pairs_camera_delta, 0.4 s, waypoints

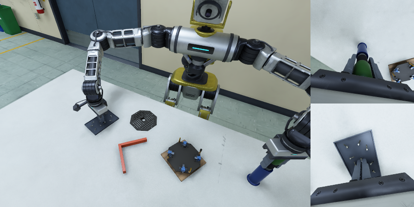R -278 83 840, -1 72 70, -71 -50 50, 2. L 401 211 563, -4 74 68, -100 -1 -4, 36. Base. Camera 658, 4 -73 -68

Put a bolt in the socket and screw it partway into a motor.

R: position x=+18 y=-12 z=-23 rotation rx=-1.0 ry=-1.7 rz=-5.1 grip=+2 | L: position x=+1 y=-20 z=-19 rotation rx=+0.3 ry=+0.1 rz=-0.1 grip=-10 | base forward=+0 left=+0 turn_left=+0.0
